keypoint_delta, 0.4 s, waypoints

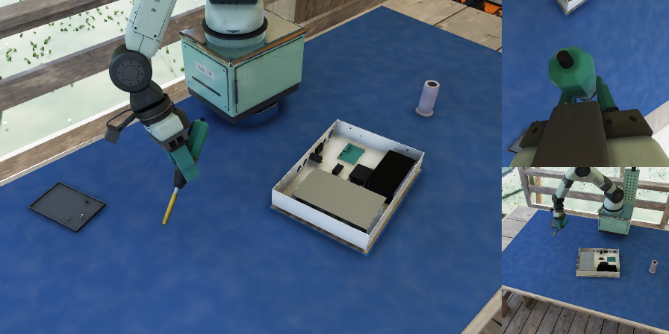R -127 651 703, 36 91 -18, 47 -35 -81, 38. Camera 830, 0 68 74, 100 0 0

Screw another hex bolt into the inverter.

R634489469546477504507508562
